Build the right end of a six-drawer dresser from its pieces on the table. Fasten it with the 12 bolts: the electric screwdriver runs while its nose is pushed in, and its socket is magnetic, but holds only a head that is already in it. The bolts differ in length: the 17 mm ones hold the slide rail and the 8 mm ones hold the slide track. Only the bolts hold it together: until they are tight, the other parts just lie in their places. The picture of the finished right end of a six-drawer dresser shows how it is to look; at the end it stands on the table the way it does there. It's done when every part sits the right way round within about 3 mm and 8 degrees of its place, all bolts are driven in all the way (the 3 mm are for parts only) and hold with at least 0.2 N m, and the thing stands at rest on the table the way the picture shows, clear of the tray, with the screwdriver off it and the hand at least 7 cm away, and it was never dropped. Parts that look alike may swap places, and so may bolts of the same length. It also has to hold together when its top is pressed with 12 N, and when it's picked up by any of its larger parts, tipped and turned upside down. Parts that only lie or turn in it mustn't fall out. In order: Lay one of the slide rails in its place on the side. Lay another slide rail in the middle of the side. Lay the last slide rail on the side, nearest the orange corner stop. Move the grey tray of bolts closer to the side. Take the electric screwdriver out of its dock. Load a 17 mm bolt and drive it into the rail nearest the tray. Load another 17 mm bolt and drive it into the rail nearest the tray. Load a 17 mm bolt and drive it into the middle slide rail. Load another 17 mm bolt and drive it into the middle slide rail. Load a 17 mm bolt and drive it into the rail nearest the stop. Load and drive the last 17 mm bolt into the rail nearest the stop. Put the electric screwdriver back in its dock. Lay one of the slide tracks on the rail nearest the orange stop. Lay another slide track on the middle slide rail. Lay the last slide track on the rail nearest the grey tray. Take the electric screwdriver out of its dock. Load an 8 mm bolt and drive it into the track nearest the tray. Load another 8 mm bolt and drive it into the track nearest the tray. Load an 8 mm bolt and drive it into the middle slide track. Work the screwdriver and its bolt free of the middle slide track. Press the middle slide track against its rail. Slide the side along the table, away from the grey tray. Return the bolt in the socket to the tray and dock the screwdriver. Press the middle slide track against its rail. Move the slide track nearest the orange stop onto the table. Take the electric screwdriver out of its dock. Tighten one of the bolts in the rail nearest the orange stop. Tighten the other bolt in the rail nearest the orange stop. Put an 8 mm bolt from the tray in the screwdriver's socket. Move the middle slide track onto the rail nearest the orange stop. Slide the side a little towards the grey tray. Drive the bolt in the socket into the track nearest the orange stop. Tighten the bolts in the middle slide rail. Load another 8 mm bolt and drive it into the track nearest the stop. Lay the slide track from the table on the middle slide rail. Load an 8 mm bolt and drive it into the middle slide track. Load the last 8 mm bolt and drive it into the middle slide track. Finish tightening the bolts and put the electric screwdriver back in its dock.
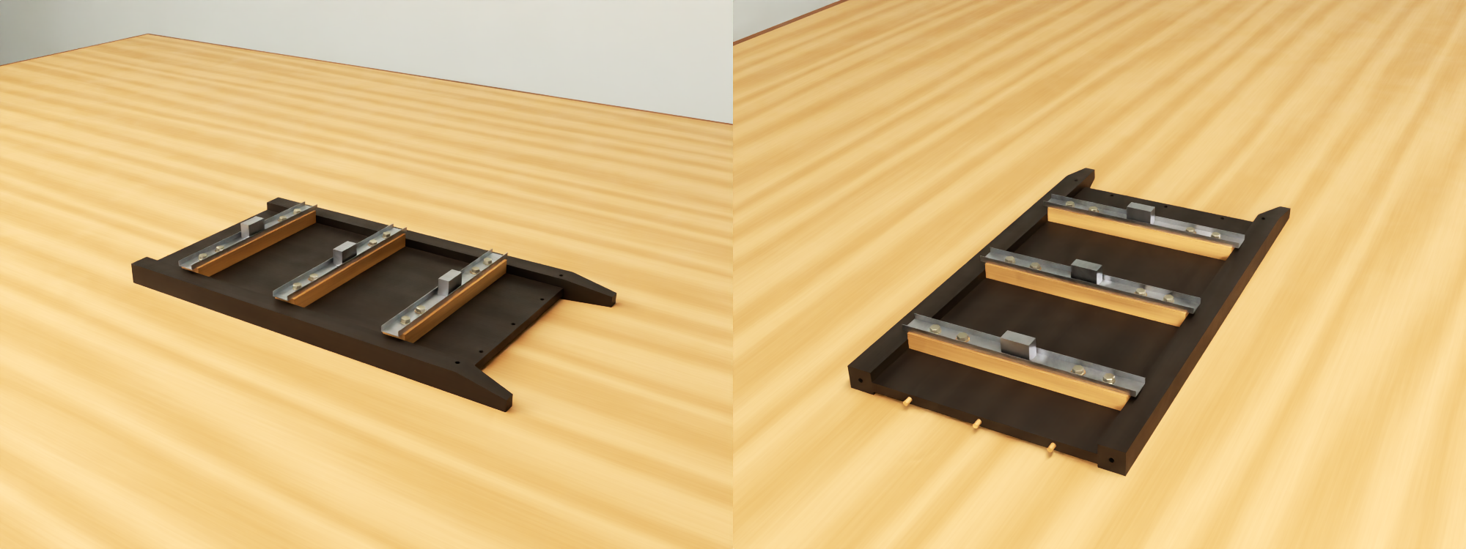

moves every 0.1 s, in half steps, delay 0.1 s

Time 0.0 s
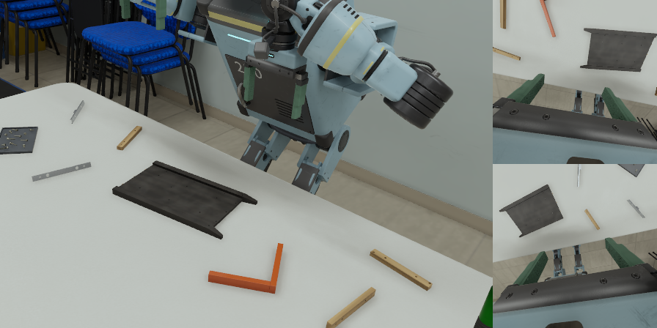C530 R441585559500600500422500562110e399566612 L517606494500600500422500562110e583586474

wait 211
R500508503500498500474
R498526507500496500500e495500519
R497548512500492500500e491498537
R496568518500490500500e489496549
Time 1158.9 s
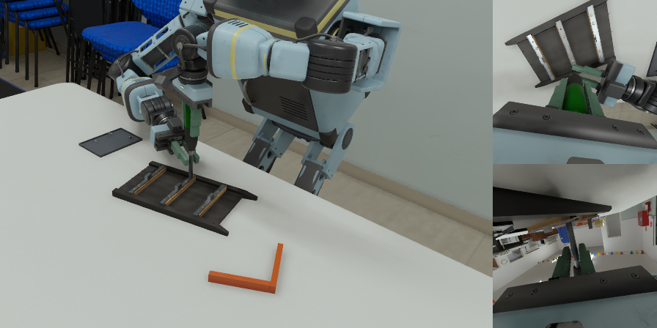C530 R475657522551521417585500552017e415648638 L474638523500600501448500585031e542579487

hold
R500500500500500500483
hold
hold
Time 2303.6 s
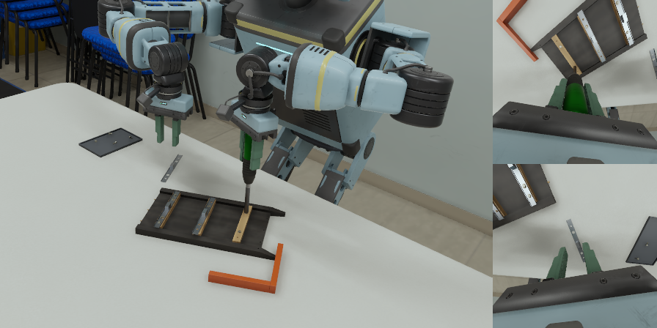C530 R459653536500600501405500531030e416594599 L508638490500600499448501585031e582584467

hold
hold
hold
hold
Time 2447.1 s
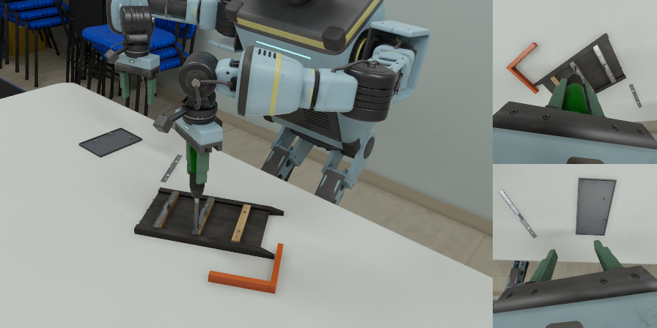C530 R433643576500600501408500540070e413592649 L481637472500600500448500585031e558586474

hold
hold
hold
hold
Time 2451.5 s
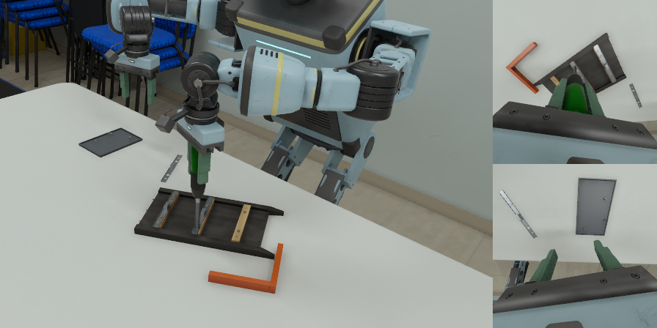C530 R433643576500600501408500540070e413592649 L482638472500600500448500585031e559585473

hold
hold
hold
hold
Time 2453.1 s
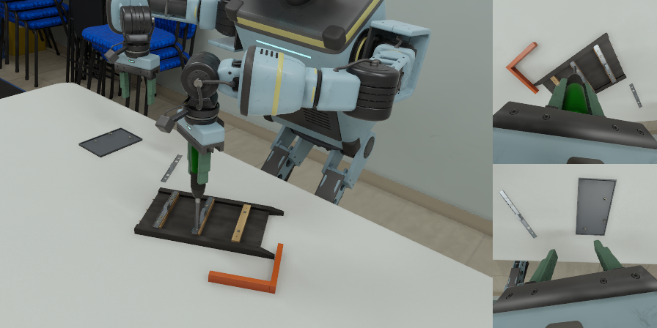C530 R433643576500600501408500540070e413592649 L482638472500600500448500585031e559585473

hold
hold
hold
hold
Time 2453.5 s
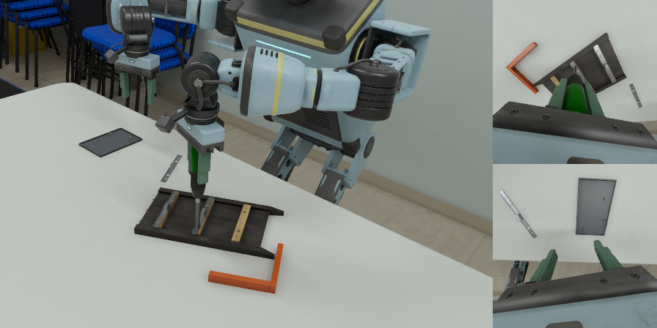C530 R433643576500600501408500540070e413592649 L482638472500600500448500585031e559585473

hold
hold
hold
hold
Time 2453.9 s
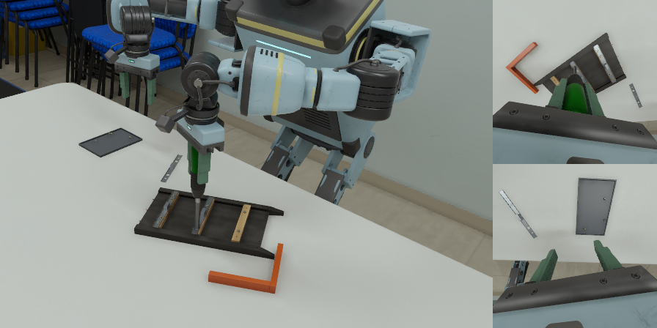C530 R433643576500600501408500540070e413592649 L482638472500600500448500585031e559585473

hold
hold
hold
hold
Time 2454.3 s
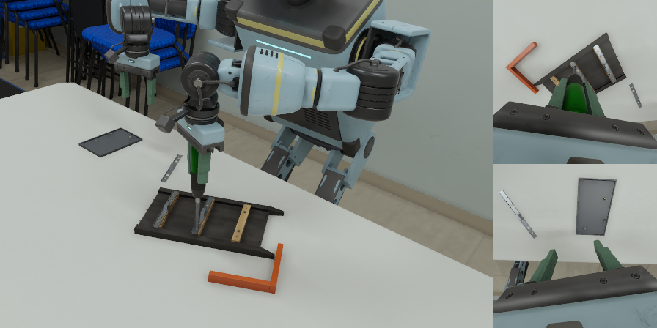C530 R433643576500600501408500540070e413592649 L482638472500600500448500585031e559585473

hold
hold
hold
hold
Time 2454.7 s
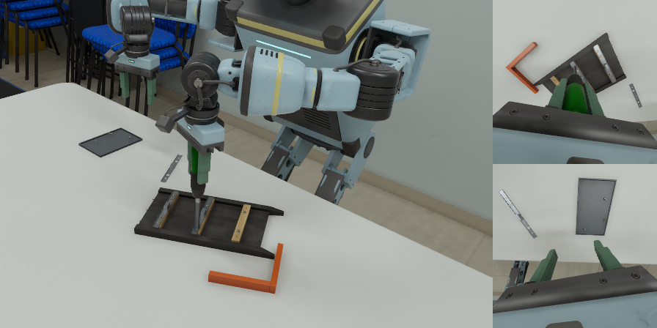C530 R433643576500600501408500540070e413592649 L482638472500600500448500585031e559585473

hold
hold
hold
hold
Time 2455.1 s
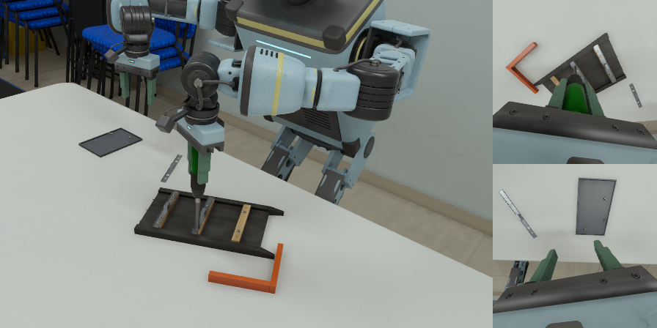C530 R433643576500600501408500540070e413592649 L482638472500600500448500585031e559585473

hold
hold
hold
hold
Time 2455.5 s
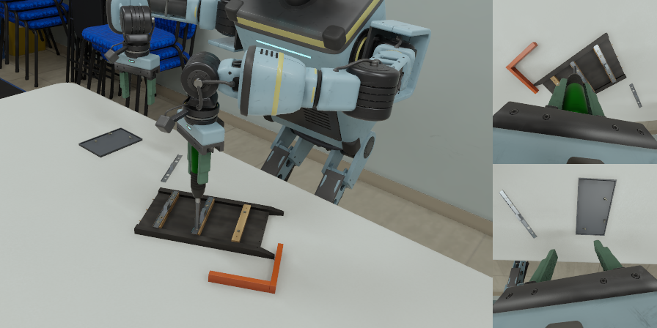C530 R433643576500600501408500540070e413592649 L482638472500600500448500585031e559585473

hold
hold
L500500500
hold
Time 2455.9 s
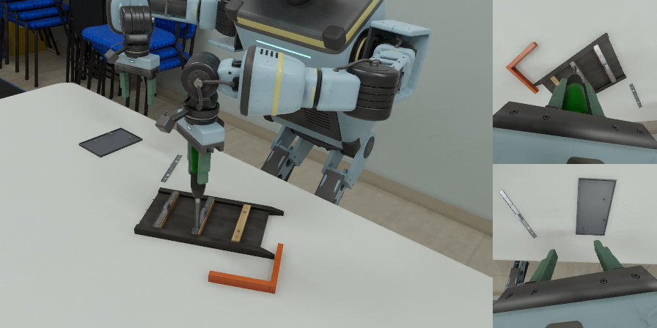C530 R433643576500600501408500540070e413592649 L482638472500600500448500585031e559585473

hold
hold
hold
hold
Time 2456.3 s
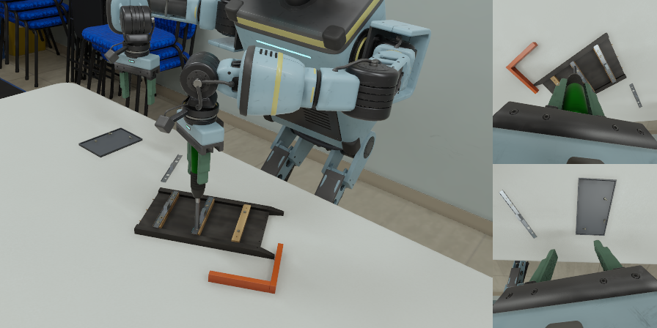C530 R433643576500600501408500540070e413592649 L482638472500600500448500585031e559585473

hold
hold
hold
hold
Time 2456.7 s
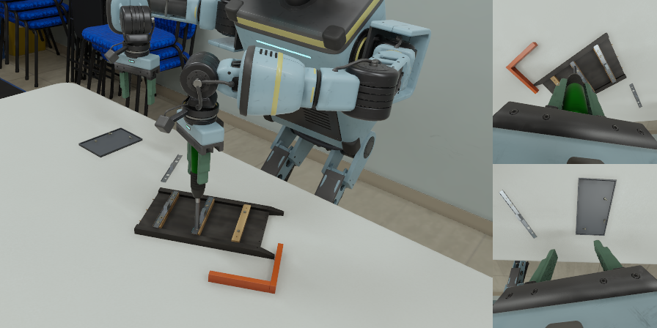C530 R433643576500600501408500540070e413592649 L482638472500600500448500585031e559585473

hold
hold
hold
hold
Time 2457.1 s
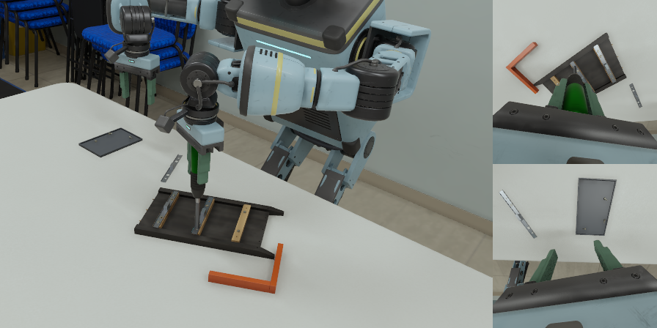C530 R433643576500600501408500540070e413592649 L482638472500600500448500585031e559585473

hold
hold
hold
hold
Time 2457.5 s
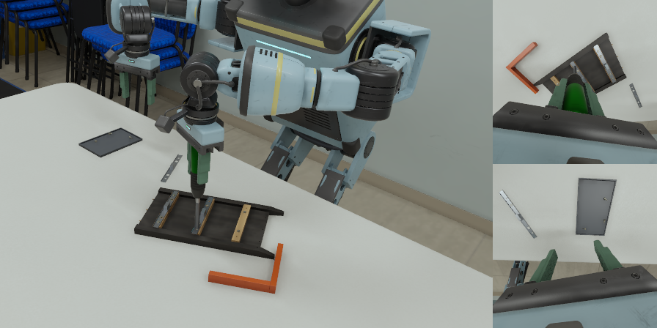C530 R433643576500600501408500540070e413592649 L482638472500600500448500585031e559585473

hold
hold
hold
hold
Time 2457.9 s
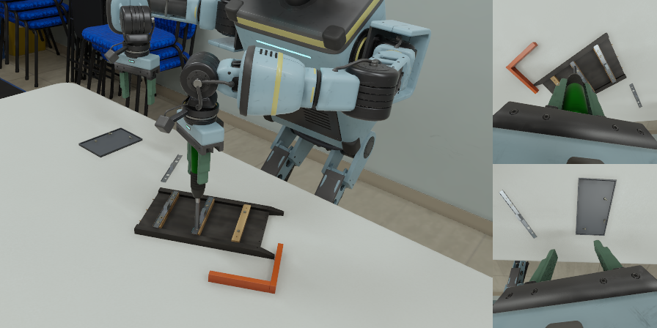C530 R433643576500600501408500540070e413592649 L482638472500600500448500585031e559585473

hold
hold
hold
L500502500
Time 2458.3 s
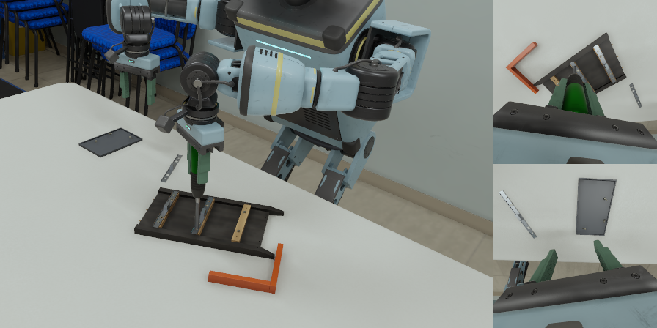C530 R433643576500600501408500540070e413592649 L482638472500600500448500585031e559585473

L500504500
L500506500
hold
L502504499
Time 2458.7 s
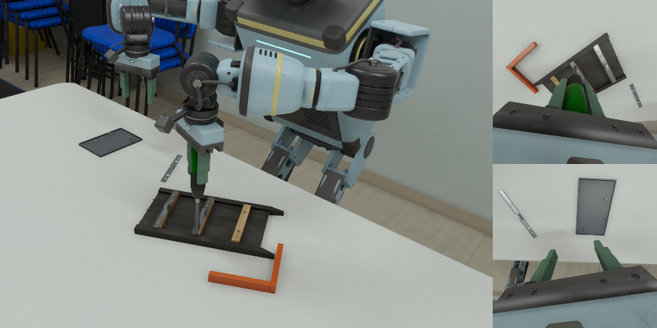C530 R433643576500600501408500540070e413592649 L482638472500600500448500585031e559585473

L502502499
L502500499
hold
hold
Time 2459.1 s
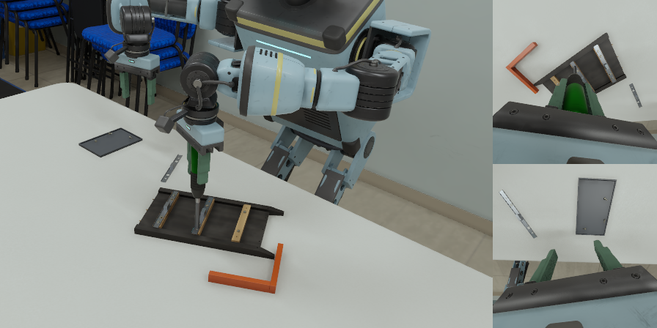C530 R433643576500600501408500540070e413592649 L482638472500600500448500585031e559585473

hold
hold
hold
hold
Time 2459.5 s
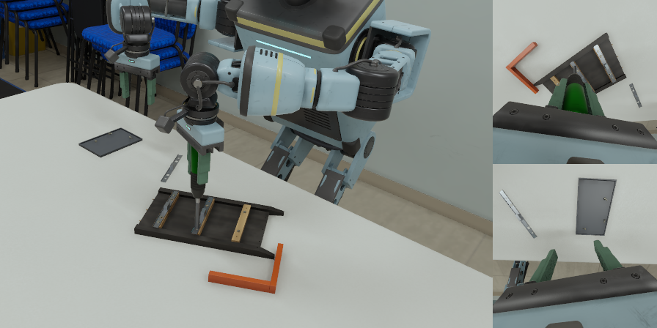C530 R433643576500600501408500540070e413592649 L482638472500600500448500585031e559585473

hold
hold
hold
hold
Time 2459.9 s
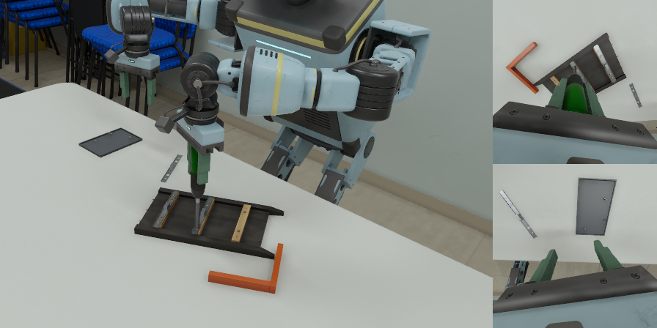C530 R433643576500600501408500540070e413592649 L482638472500600500448500585031e559585473

hold
hold
hold
hold
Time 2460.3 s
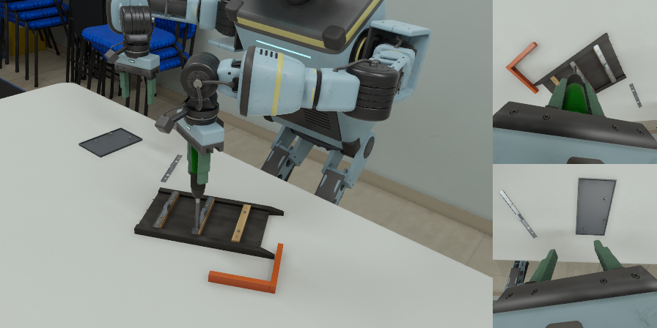C530 R433643576500600501408500540070e413592649 L482638472500600500448500585031e559585473

hold
hold
hold
hold
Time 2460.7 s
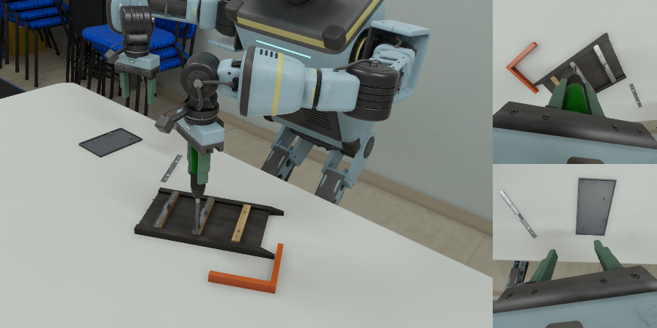C530 R433643576500600501408500540070e413592649 L482638472500600500448500585031e559585473

hold
hold
hold
hold
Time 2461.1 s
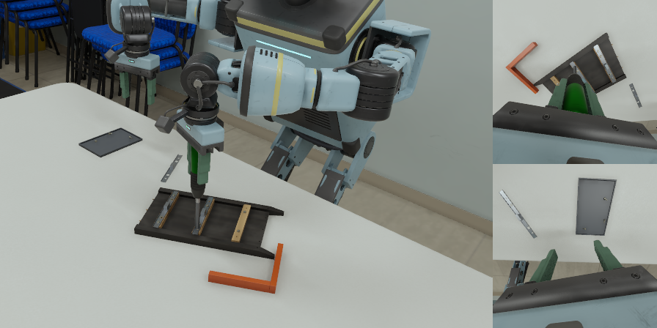C530 R433643576500600501408500540070e413592649 L482638472500600500448500585031e559585473

hold
hold
hold
hold
